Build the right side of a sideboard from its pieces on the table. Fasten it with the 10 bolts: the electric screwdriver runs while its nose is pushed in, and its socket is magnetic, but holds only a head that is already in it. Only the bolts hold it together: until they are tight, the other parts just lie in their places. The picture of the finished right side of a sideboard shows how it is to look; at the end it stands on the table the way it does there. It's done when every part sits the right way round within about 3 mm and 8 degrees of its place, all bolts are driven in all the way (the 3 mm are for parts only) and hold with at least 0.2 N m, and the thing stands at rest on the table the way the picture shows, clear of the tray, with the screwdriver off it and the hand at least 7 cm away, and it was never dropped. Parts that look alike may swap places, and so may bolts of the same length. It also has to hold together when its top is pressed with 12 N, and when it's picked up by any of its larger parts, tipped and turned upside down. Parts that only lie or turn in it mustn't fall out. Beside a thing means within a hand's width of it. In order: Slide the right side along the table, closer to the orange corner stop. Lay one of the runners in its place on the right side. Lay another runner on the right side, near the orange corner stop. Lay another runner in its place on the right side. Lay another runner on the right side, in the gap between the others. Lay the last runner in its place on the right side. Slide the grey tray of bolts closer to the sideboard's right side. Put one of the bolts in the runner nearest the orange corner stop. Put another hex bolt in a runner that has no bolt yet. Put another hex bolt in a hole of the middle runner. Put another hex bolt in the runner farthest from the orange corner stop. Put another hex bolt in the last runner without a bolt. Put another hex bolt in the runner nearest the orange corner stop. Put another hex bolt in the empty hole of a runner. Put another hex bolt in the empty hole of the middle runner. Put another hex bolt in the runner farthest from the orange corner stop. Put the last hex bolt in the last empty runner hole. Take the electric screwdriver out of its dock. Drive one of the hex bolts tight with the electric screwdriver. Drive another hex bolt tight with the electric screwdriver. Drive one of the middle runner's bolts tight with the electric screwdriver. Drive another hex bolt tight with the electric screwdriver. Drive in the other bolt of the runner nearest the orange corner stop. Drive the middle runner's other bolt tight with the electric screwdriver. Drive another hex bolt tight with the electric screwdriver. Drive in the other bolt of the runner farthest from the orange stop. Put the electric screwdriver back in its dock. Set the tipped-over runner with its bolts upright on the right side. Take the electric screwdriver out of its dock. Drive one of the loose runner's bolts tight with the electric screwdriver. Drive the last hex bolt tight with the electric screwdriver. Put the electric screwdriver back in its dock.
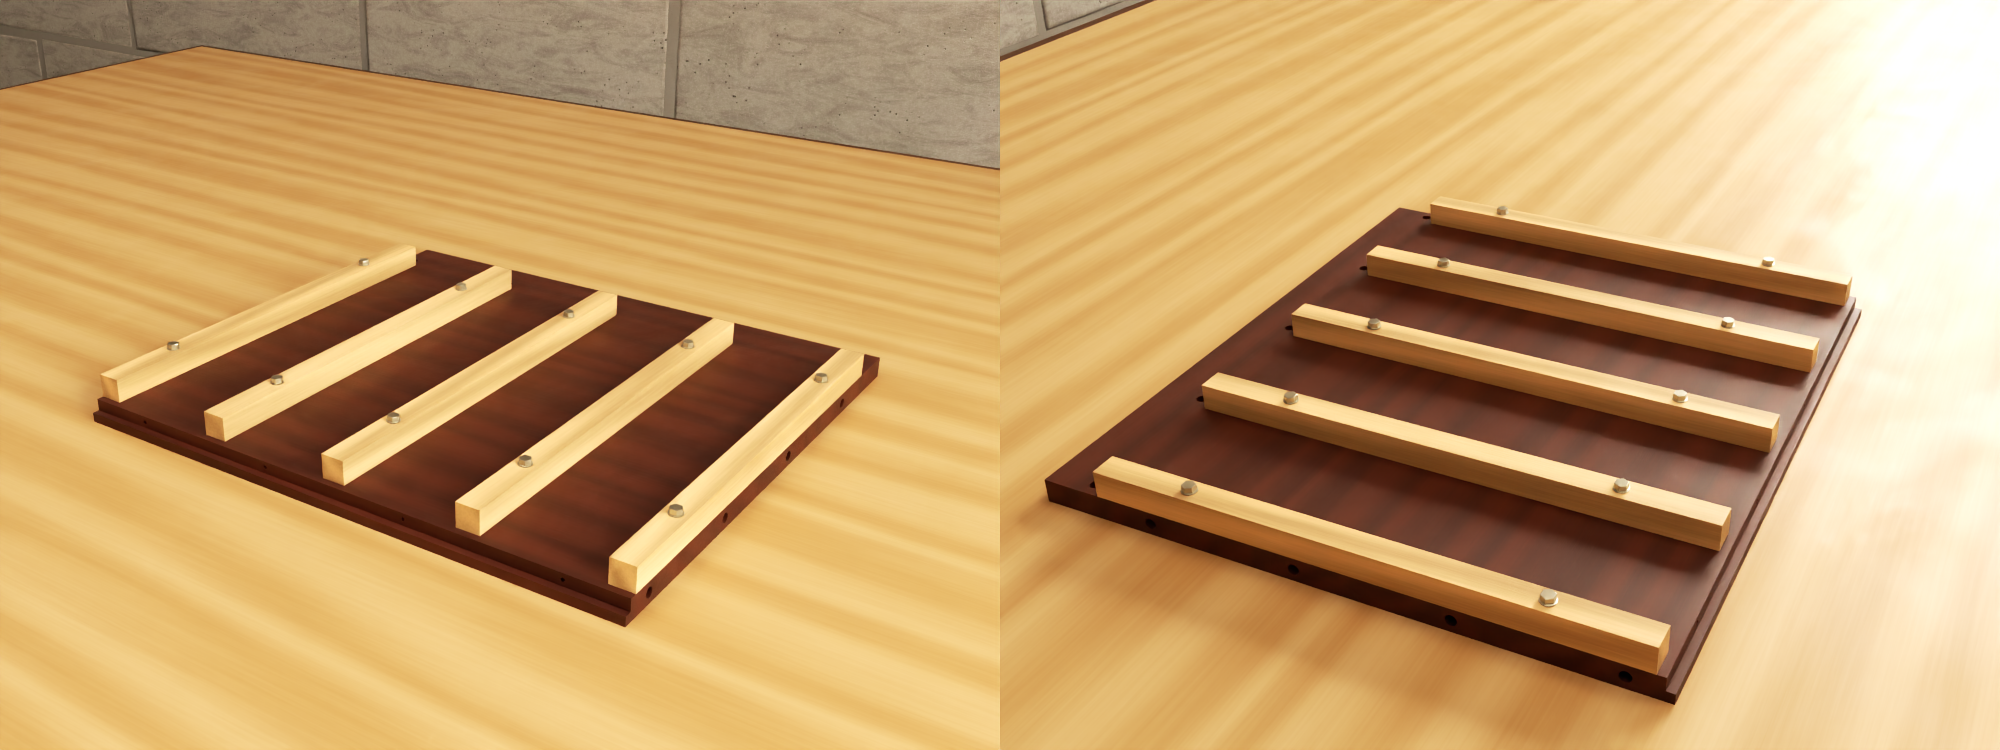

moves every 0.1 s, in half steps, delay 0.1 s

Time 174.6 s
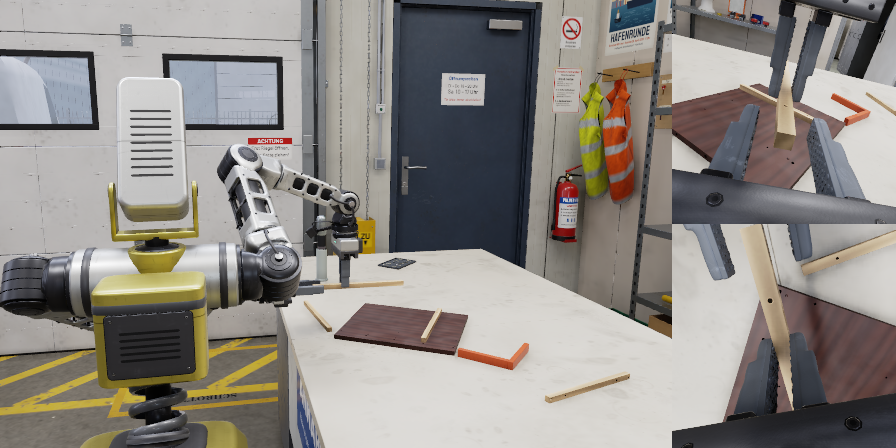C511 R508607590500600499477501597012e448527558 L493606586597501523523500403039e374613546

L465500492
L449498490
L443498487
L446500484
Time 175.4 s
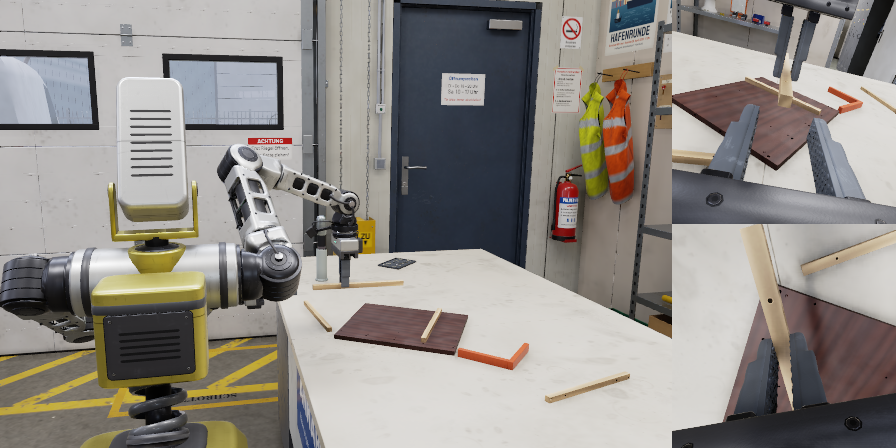C511 R508607590500600499477500597012e448527558 L477606583597501523523500403039e356616544

hold
hold
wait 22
L500500500498500499500
R506502502500498500500 L500500500468500492500
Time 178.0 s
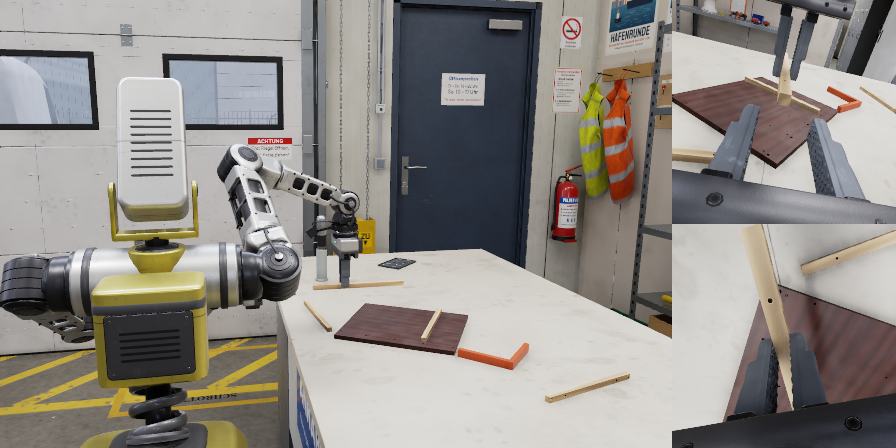C511 R508607590500600499477500597012e448527558 L476606582597501523523500403039e356616544

R516504505502494501500 L500500500429500483500
R534508512502488501500e540494512 L500500500408500477500
R550510518502482501500 L500500500402500475500
R565512522503476503500 L500500500401498476500
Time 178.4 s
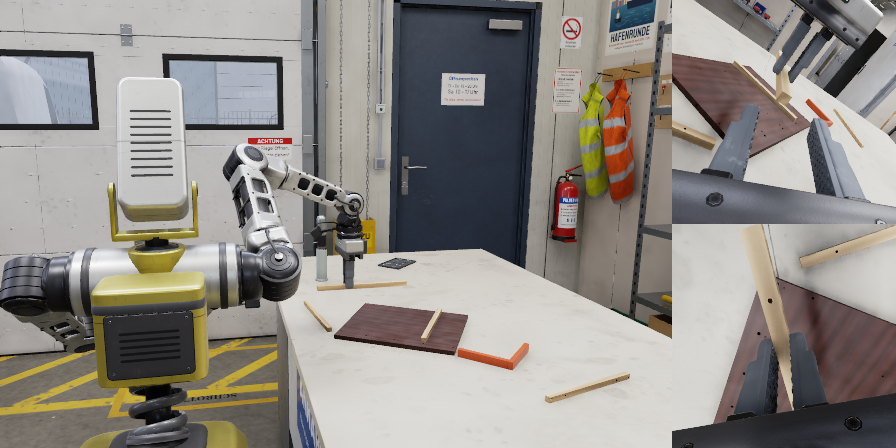C511 R512608591499600500472500596012e453527559 L476606582597500523521455413039e358621540

R575514525503474503500 L500500500401498476500
R581516524504472501500e588508522 L501500498401500476500
R585518520503470500500 L502500501404500476500
R585518512503470500500 L500500500431498483500
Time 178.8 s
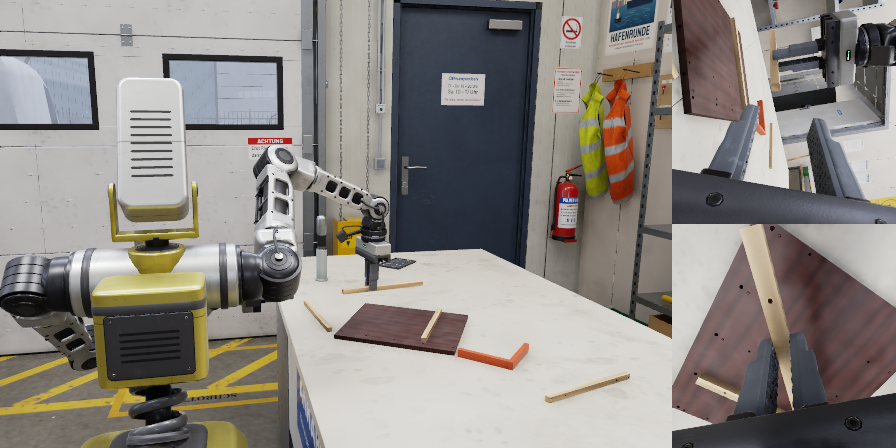C511 R528611596497600502454497589012e470528565 L476606582597501523507405470039e363628535

R585518507503470500500e585516507 L500500500472500493500
R584516498503470500500 L500500500
R583516490503470497500 L500500500500500500500
R582518482503470497500e573518490
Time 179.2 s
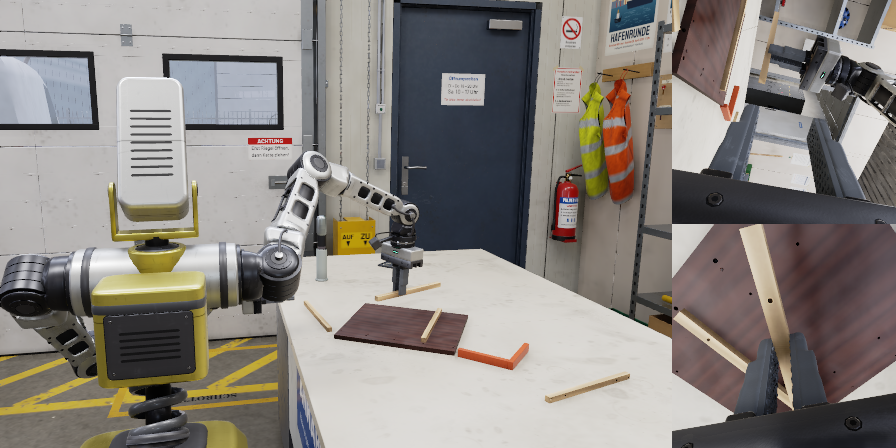C511 R547615598496600502434495575012e489532567 L476606582597500523500400500039e365630532

R581518473501472498500e566526492 L500500500
R579518466500472497500
R576518461501472496500
R573516454501474496500
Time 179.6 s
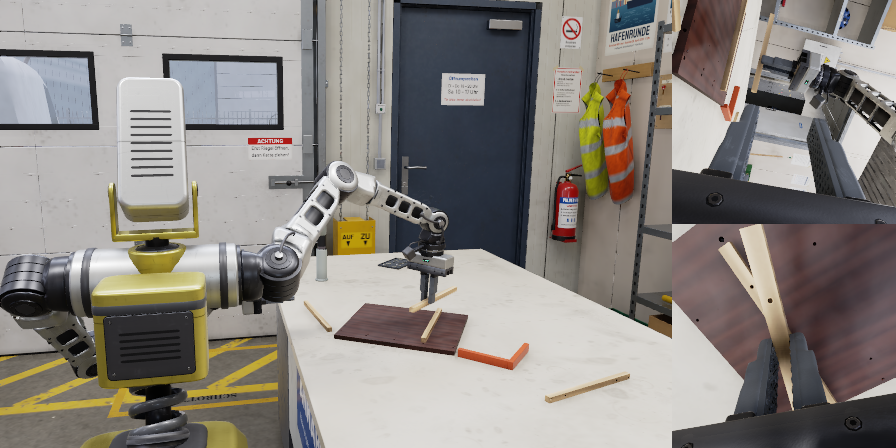C511 R565619592497600502419496558012e504538565 L476606582597500523500400501039e366631532

R572516450498474496500e547530489
R563514454497476497500
R554512459497480497500
R539508467500484497500
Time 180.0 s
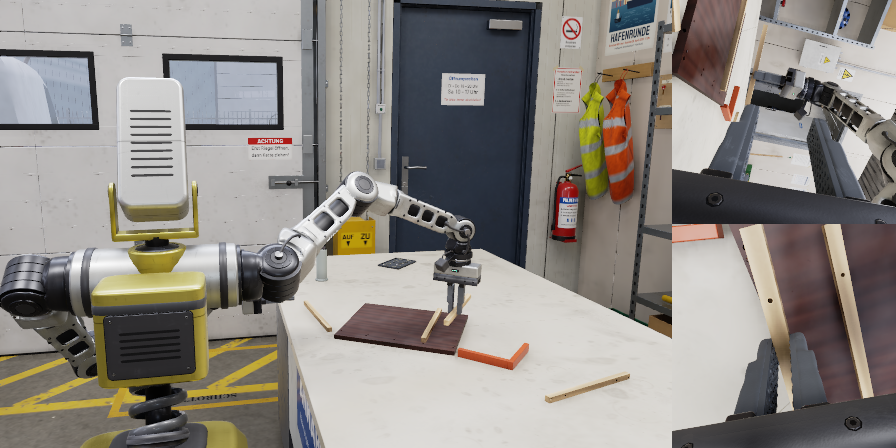C511 R580622581498600501409498541012e516544561 L476606582597500523500400501039e365630532

R525506479500490497500
R513502490498494499500
R505502497
hold
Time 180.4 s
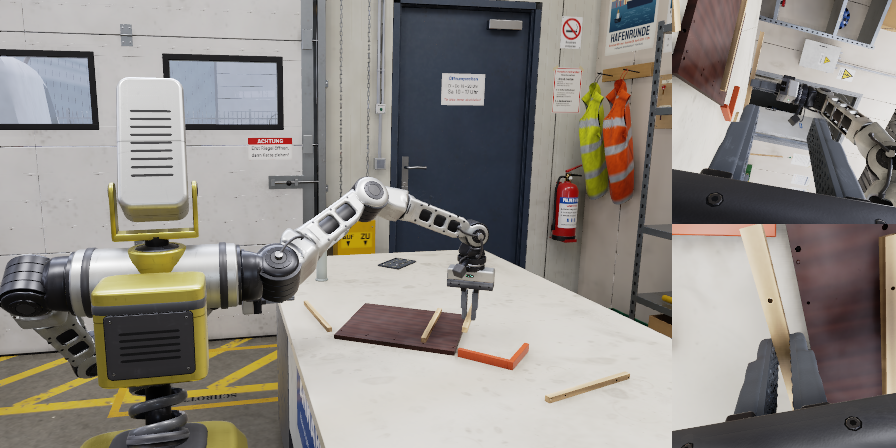C511 R587624576500600500405500532012e521546559 L476606582597500523500400501039e365630532

R500500500
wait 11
R499500502
R498506506
R494512513
R488522521
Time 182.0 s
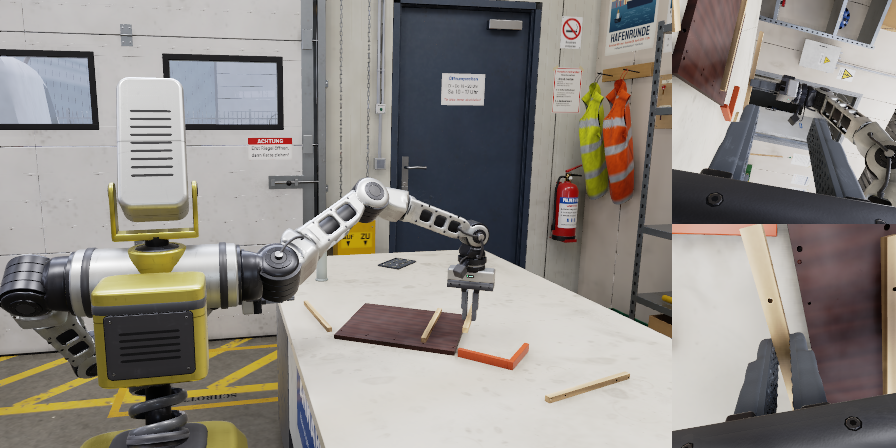C511 R587624577500600500405500532012e521547559 L476606582597500523500400501039e366630532

R484530529
R483534530
R486534527
R491528518
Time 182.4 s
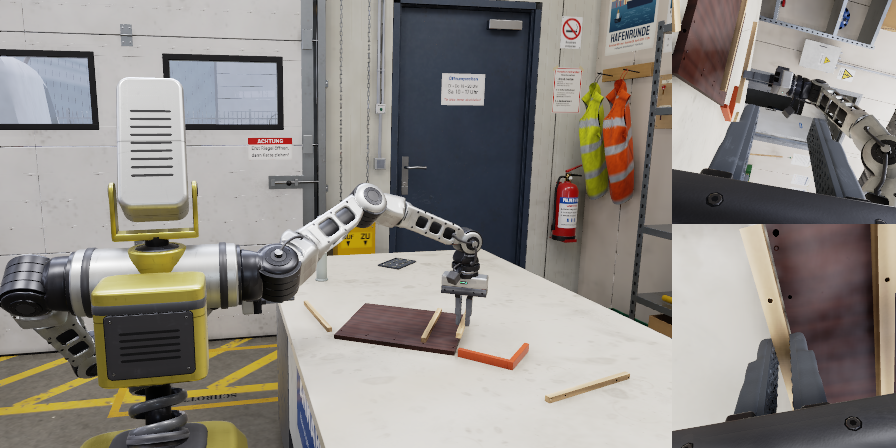C511 R584631582500600500405500532012e519550562 L476606582597500523500400501039e366630532

R494522511
R496514505
R499508502
R500506500
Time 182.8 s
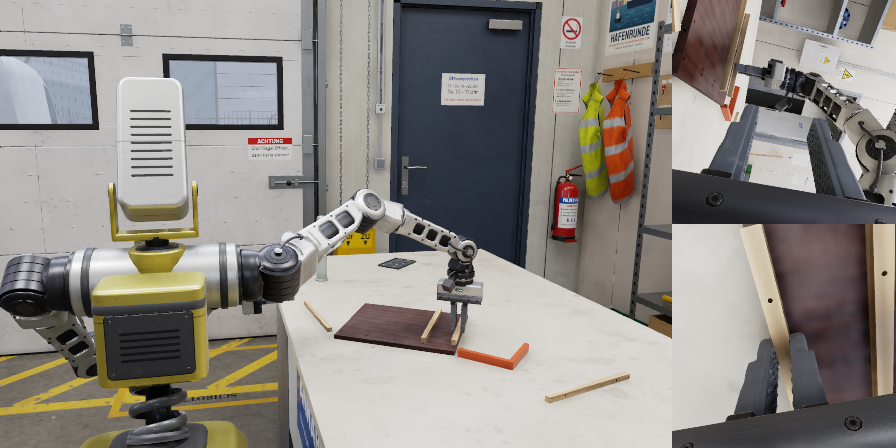C511 R582636585500600500405500532012e519553564 L476606582597500523500400501039e366630532

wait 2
R498502499
hold
R500502500
hold
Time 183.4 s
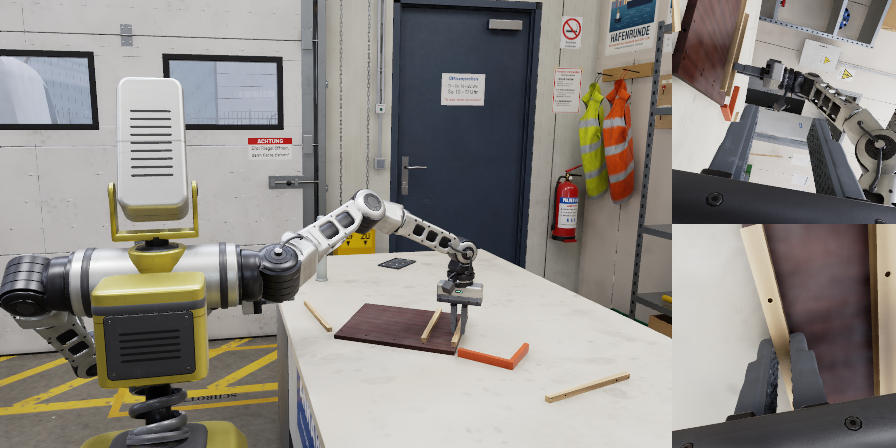C511 R582636585500600500405500532012e519554564 L476606582597500523500400501039e366630532

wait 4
R500502500500500500523
hold
hold
hold
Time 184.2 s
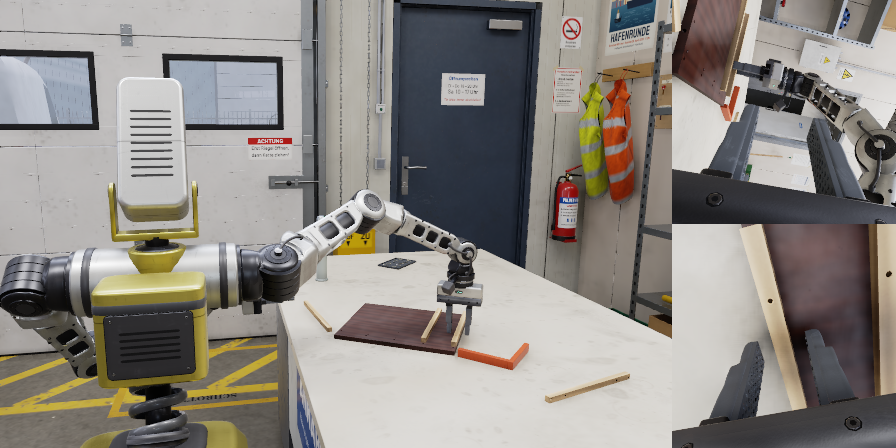C511 R582637585500600500405500533035e519554564 L476606582597500523500400501039e365630532

hold
R500494500e501492496
R500484500
R498466496
R498450493500500500503
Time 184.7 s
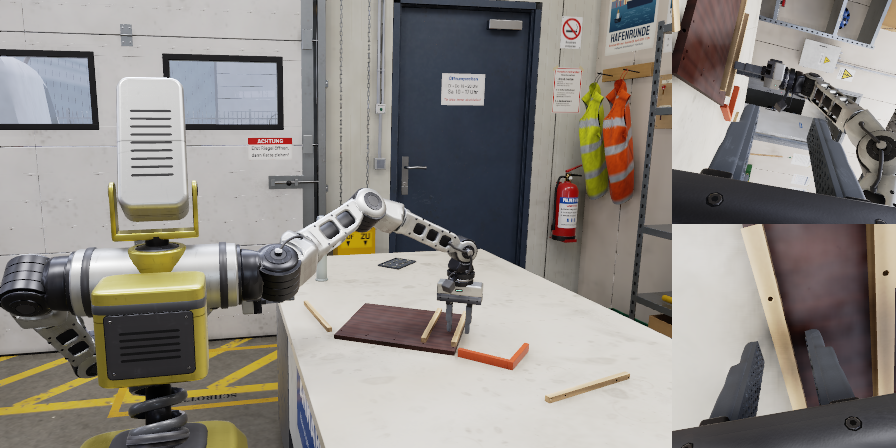C511 R582635585500600500405500532035e519552563 L476606582597500523500400500039e366630532

R498442493
R496440492498500499507e488466490
R496450492 Le496498505
R498466493
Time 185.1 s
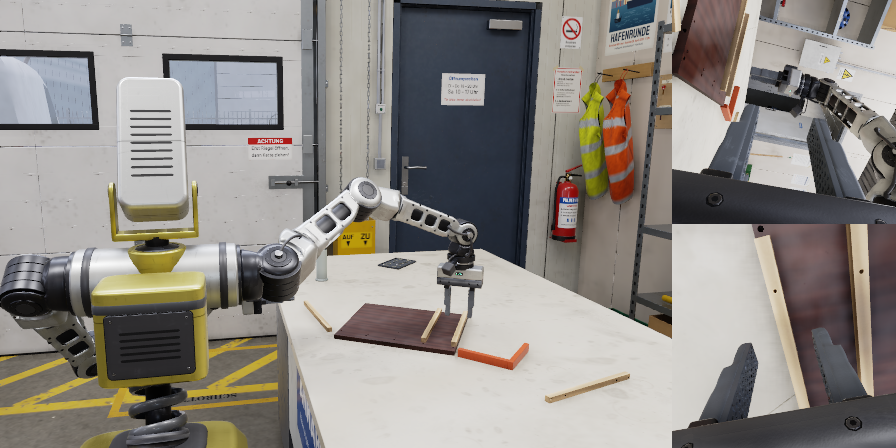C511 R581623583500600500405500532045e516545562 L476606582597500523500400501039e366631532

R500484497
hold
R500498500
hold
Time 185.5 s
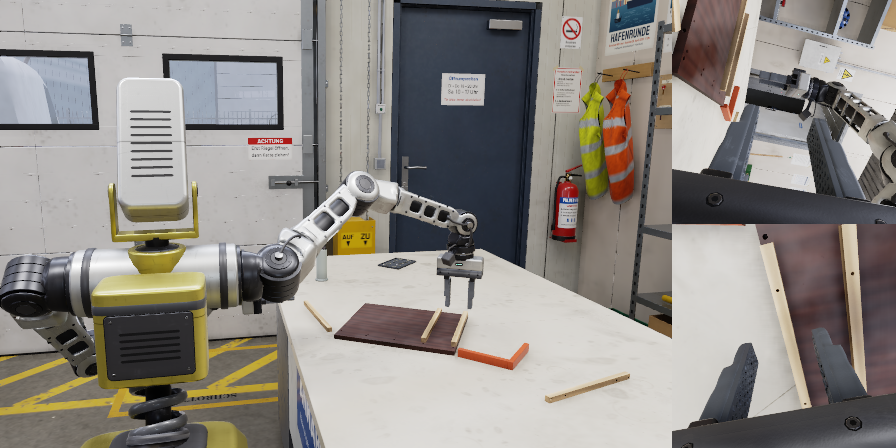C511 R581618583500600500405500533045e515543561 L476606582597500523500400501039e365630533

hold
hold
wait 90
B492500500
B477500499
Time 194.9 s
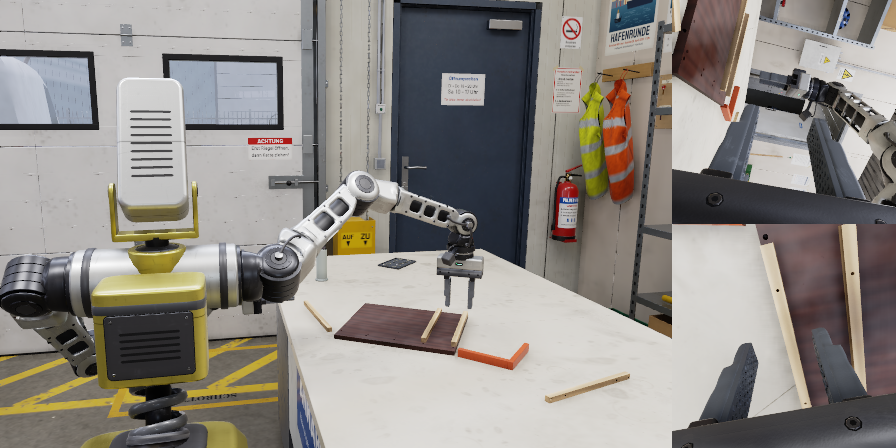C511 R581618582500600500405501533045e515543561 L476606582597500523500400501039e365630533

R502500494 L503498497 B462500498
R503500493502502501500 L504498495 B454500497
R504500495 B455500497
B463500498
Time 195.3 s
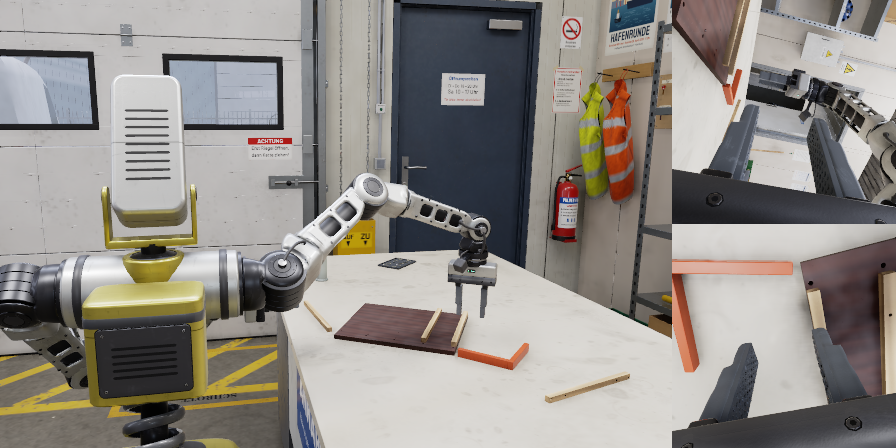C511 R586618564500600500406500534045e519543546 L481606565597500522500400500039e369630519

R497500503 B478500499
R496500505 L497502503
R497502507 L496502505
R498502506498498499500
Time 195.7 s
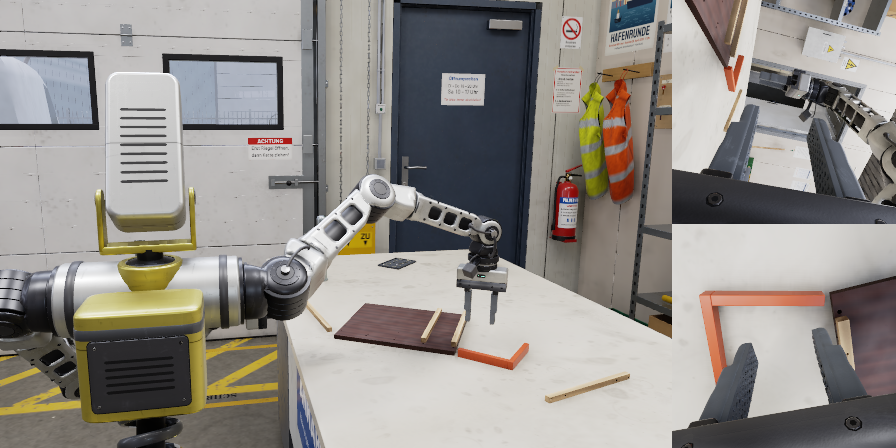C511 R588618555500600500406500534045e522542535 L483606556598500522500400500039e372630509

R500500500500498500500
hold
hold
hold
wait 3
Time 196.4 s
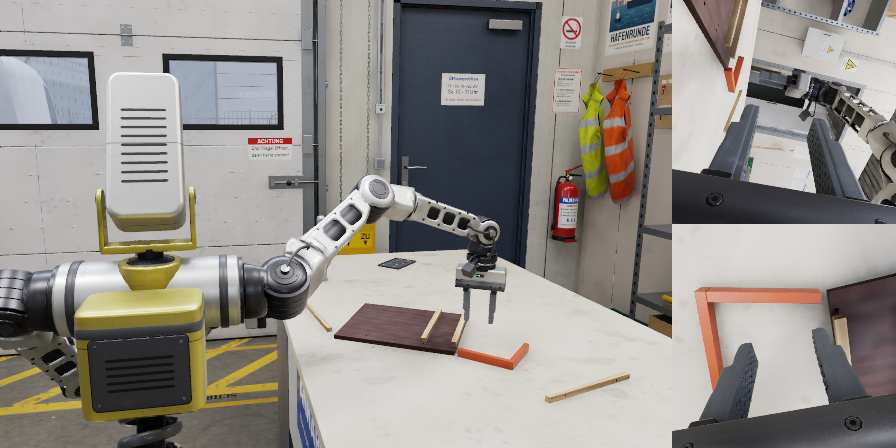C511 R588618557500600500406500533045e522543536 L482606557598500522500400501039e371630509

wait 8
R501500496500502500500
R504502488500504500500
R510502475500510500500
R517502454500518500500
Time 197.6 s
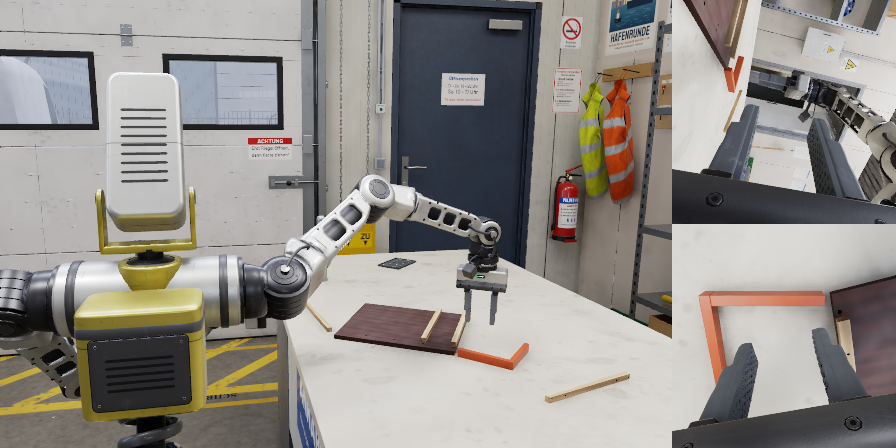C511 R588618555500600500407500536045e522543536 L482606557598500522500400501039e371630509

R522504438500524500505
R525506428500528500500e520492478
R529506420500532500505
R530506416500532500500
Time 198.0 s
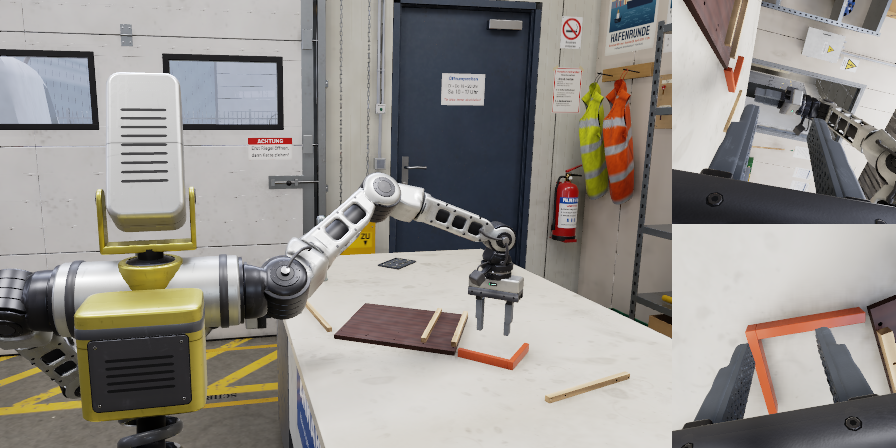C511 R593619541500600500415500553055e525541532 L482606557598500522500400501039e371630509

R530506416500532500505
R530504419500532500500e528504471
R530504419500532500505
R528506417500532500500
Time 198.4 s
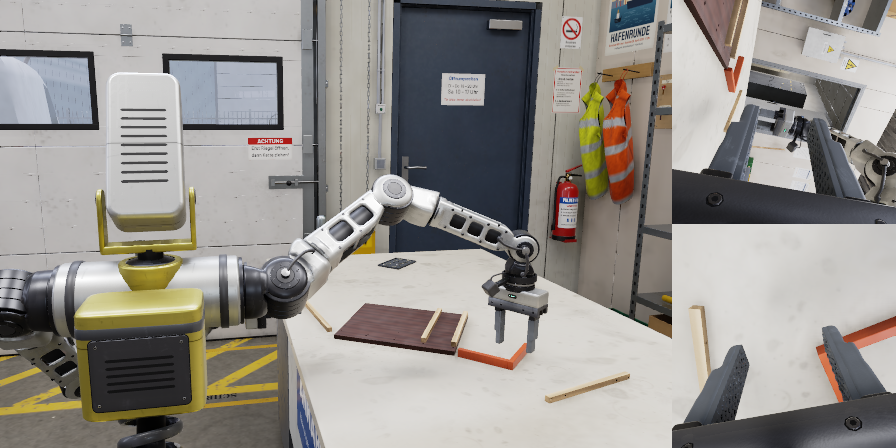C511 R600620522500600501431499573065e531542526 L482606557598500522500400501039e371630509

R527506419498530499505
R525504428498528499500e528512471
R520504444500522500505
R514504460500516500500
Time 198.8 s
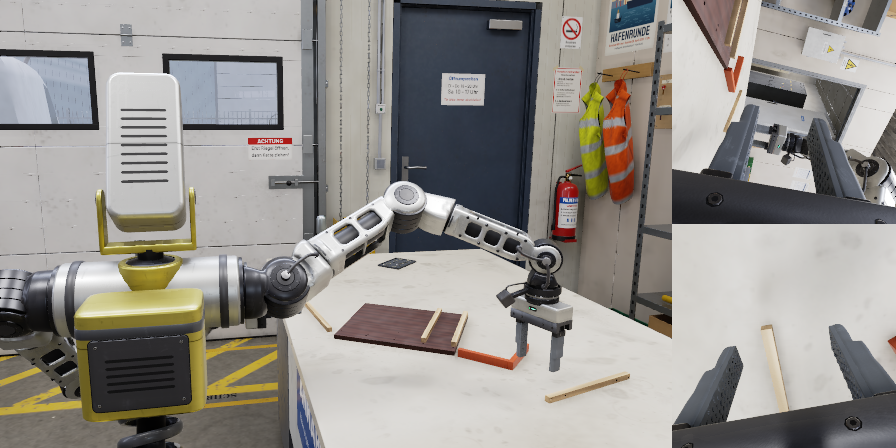C511 R606622505500600501449500586075e538545520 L482606557598500522500400501039e371630509

R509502476500510500500
R503500490
hold
hold
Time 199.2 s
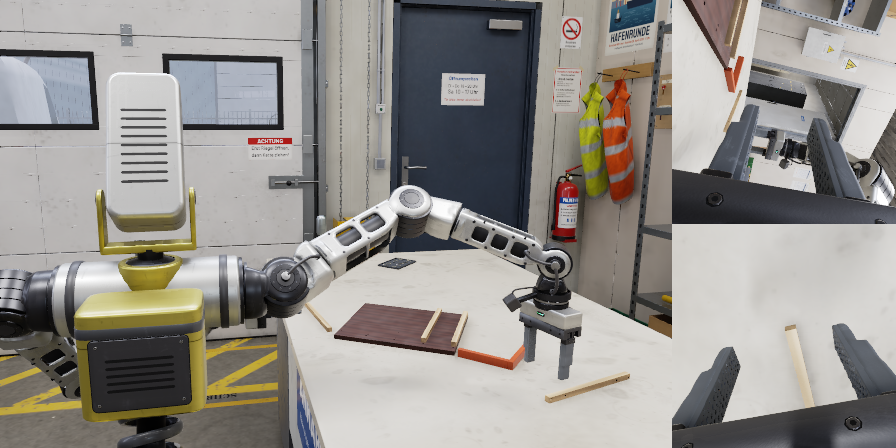C511 R607622500500600501455499589074e540546517 L482606557598500522500400501039e371630509

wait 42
R503504503
R508512506
R515524510
R523536513498498499477
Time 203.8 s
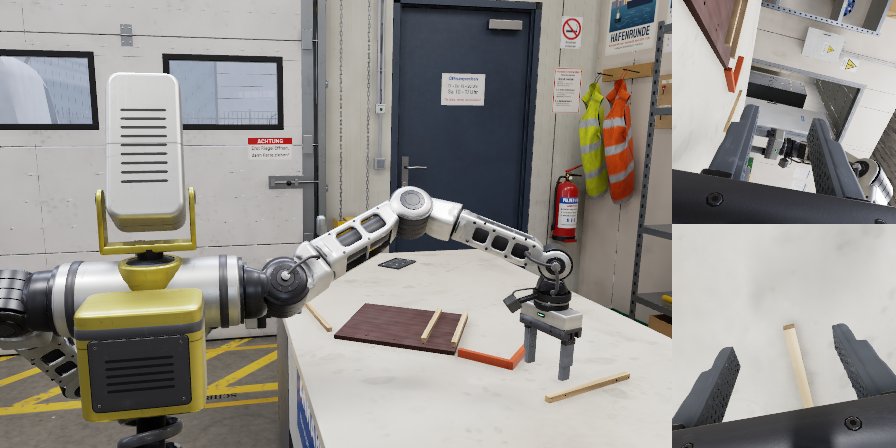C511 R608623501500600501455499589074e541547517 L482606557598500522500400501039e371630509

R527546517
R526550519500498500474
R520548514
R514540509
